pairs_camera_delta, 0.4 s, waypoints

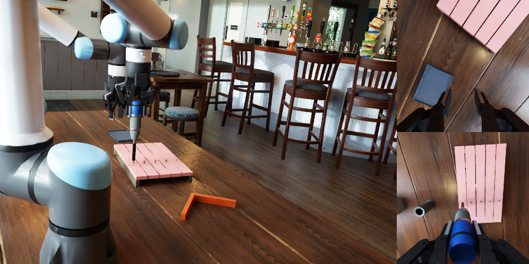R -194 -70 1162, -9 96 28, 93 -2 37, 35. L -322 -75 1467, -10 96 26, -49 18 -85, 43. Camera 1239, 10 -96 -27

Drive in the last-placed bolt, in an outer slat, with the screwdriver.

R: position x=-1 y=+11 z=+3 rotation rx=+0.1 ry=+0.0 rz=-0.1 grip=-35
